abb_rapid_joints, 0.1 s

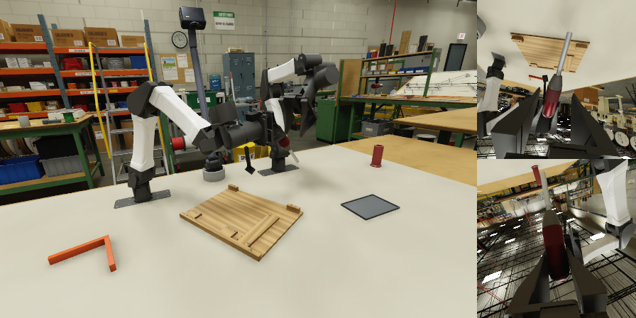R joints 43 18 112 -54 30 15, 308 144 1001, -24 96 12, -97 -24 4, 35. L joints -2 -17 98 82 47 -65, 284 220 994, 24 -67 -70, 94 34 -1, 57. Camera 891 -222 1161, -88 34 -33, 38 93 -5
T_ROB_R: MoveAbsJ [43.3,18.1,111.6,-53.9,30.3,14.7], vmax, fine, tool0;
T_ROB_R: g_MoveTo 34.9;
T_ROB_L: MoveAbsJ [-1.8,-17.4,98.2,82.3,47.0,-64.9], vmax, fine, tool0;
T_ROB_L: g_MoveTo 57.2;

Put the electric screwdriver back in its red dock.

T_ROB_R: MoveAbsJ [43.7,19.2,111.9,-58.6,28.7,14.6], vmax, fine, tool0;
T_ROB_R: g_MoveTo 24.9;
T_ROB_L: MoveAbsJ [-1.9,-18.5,98.2,83.0,44.8,-67.9], vmax, fine, tool0;
